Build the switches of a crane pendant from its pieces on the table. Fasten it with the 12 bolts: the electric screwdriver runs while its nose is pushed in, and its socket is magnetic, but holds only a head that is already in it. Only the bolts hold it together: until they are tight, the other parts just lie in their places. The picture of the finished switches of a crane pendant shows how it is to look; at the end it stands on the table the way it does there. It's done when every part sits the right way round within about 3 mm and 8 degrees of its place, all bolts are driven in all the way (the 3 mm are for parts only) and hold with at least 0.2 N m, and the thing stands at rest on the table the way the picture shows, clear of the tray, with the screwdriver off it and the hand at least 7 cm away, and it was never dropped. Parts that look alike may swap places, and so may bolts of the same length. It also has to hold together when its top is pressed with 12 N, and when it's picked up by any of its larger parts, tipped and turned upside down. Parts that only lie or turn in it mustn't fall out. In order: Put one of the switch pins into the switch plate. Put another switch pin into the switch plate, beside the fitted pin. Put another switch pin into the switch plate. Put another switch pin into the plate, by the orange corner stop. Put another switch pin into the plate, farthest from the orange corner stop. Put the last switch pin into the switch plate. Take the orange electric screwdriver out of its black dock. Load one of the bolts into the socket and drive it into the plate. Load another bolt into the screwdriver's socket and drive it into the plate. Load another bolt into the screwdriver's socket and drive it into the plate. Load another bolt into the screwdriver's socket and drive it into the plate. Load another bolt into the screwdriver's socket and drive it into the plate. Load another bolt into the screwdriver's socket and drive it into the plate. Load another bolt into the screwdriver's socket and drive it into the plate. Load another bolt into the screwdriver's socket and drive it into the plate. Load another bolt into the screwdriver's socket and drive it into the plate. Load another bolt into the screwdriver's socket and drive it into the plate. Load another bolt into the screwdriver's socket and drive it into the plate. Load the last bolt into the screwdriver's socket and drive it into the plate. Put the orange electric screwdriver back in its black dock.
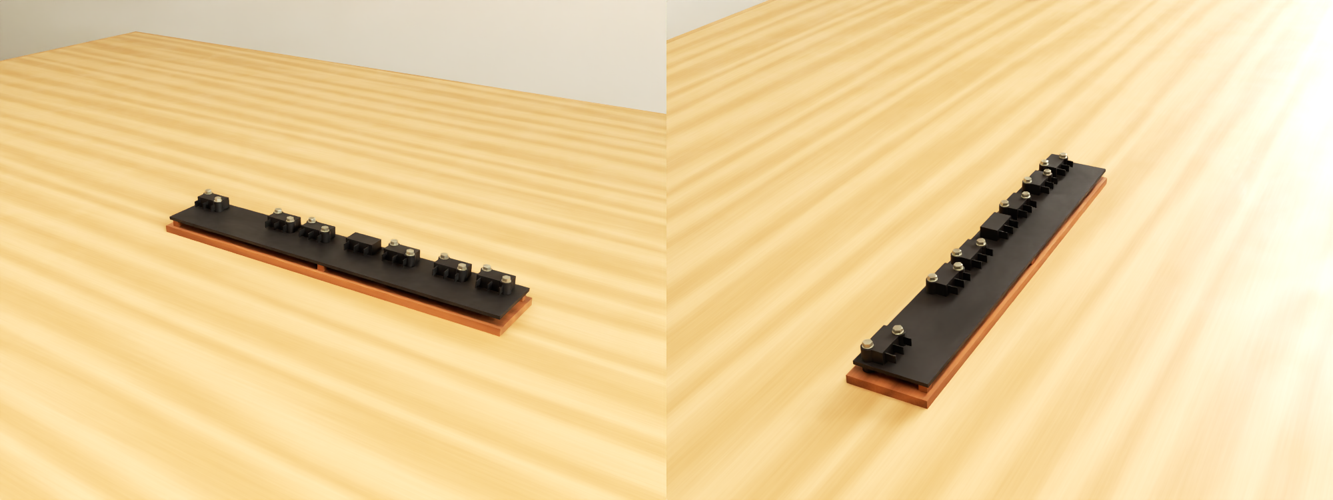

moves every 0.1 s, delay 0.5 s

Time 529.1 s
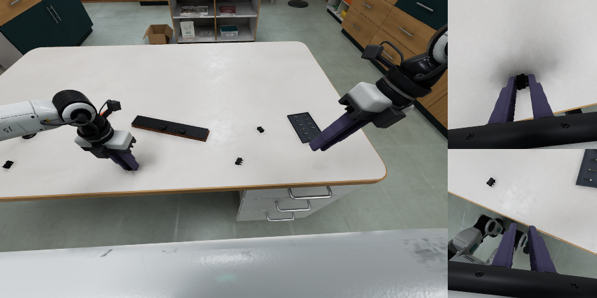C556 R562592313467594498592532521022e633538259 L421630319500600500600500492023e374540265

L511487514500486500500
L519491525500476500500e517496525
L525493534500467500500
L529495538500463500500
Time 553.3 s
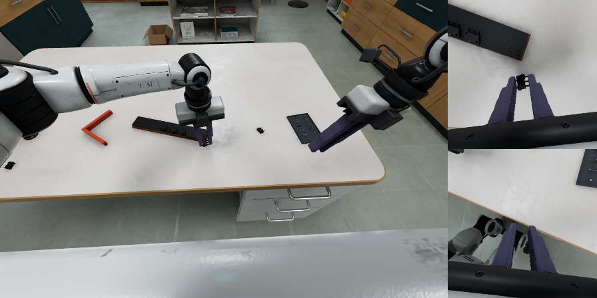C557 R563595309467594499592532520022e634540253 L486624334501600500597499523023e421544295

L453496522501472501500
L456497522500473501500
L464500519500478500500
L474505513501484501500
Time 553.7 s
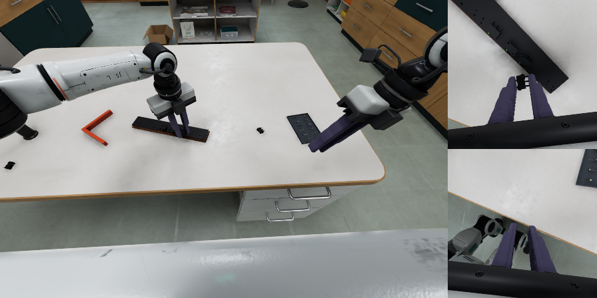C557 R563595309467594499592532520022e634540253 L463622346500600500575500566023e412543292

L484510508501491501500
L493515503
L499515500500499500500
L500510500
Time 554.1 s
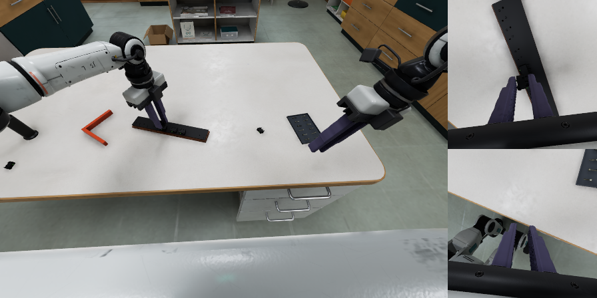C557 R563595309467594499592532520022e635540253 L443621356501600500541500591023e408543290

L501504500
hold
hold
hold
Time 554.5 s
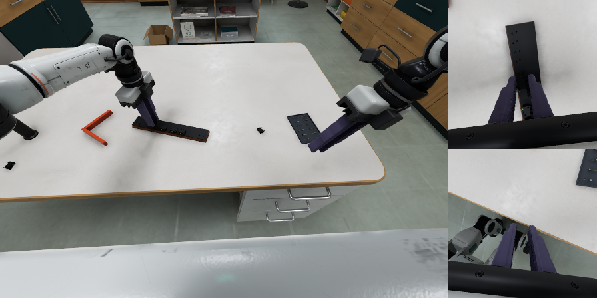C557 R563595309467594499592532520022e635540253 L435625360501600500526500597023e408545291

hold
hold
hold
hold
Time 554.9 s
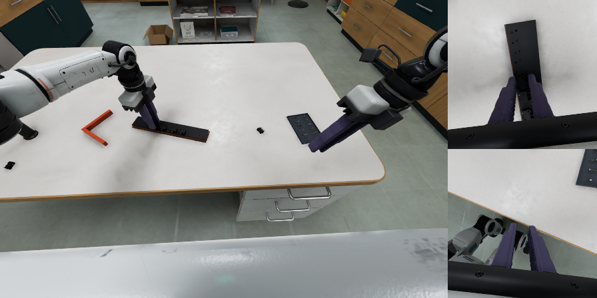C557 R563595309467594499592532520022e634540253 L435627360500600500525500597023e409546291

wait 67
L500501500
L500502500501500500500
L500504500
L500504500501501499500
L500504501
L500503501
L500503500
L500503500
hold
